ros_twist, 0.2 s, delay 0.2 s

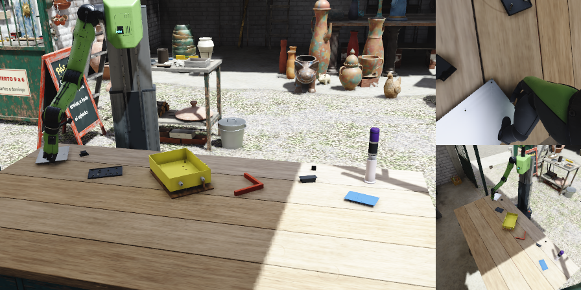R 445 -382 792, -54 -43 -72, 76 12 -64, 21, tips 17 21 106, 17 72 107, 6 43 74, -10 40 66. Base. Camera 2491 176 1590, -92 11 -37, 13 99 -3

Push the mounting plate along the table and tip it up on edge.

twist: {linear: {x: 0.058, y: 0.059, z: 0.087}, angular: {x: 0.00, y: -0.21, z: -0.14}}
gripper: {position: 0.021}
thumb: {thumb_x: 0.000, thumb_y: 0.000, thumb_z: 0.000}
index: {index_x: 0.000, index_y: 0.000, index_z: 0.000}
middle: {middle_x: 0.000, middle_y: 0.000, middle_z: 0.000}
ring: {ring_x: 0.000, ring_y: 0.000, ring_z: 0.000}
cmd_vel: {linear: {x: 0.000, y: 0.000}, angular: {z: 0.00}}
